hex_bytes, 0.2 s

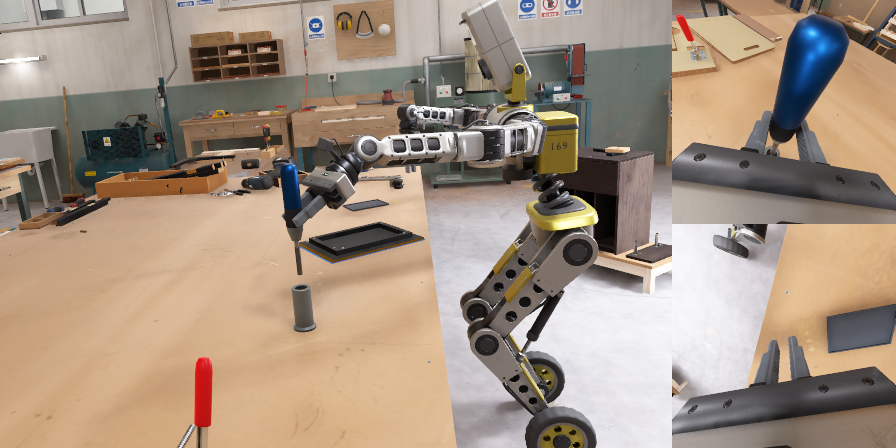R 245 397 2177, 0 100 0, -91 0 -42, 14. L -107 285 1134, -73 50 -47, -54 0 84, 34. Base. Camera 521, -2 26 97, 100 8 0

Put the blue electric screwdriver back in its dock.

800800800800800800DEA7A380983C800800800C71800800800
